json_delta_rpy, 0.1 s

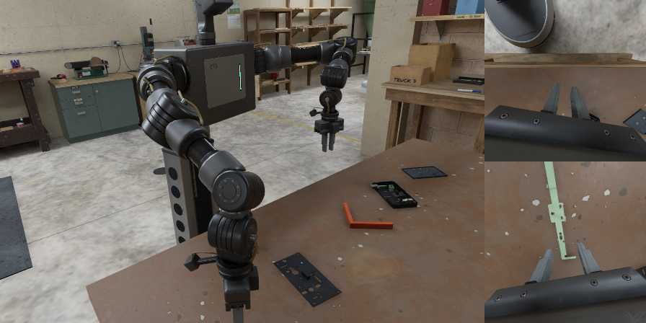R 604 -528 63, -1 -1 -100, -70 71 0, 46. L 416 282 140, 0 0 -100, 45 89 0, 22. Base. Camera 949 -894 624, -60 70 -39, 77 63 -5

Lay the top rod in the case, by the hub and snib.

{"right": {"position": {"x": -14.2, "y": -14.2, "z": 0.4}, "rotation": {"roll": -0.1, "pitch": 0.1, "yaw": -1.1}}, "left": {"position": {"x": 6.7, "y": -10.7, "z": -0.3}, "rotation": {"roll": 0.1, "pitch": 0.4, "yaw": -1.6}}, "base": {"forward": 0.0, "left": 0.0, "turn_left": 0.1}}
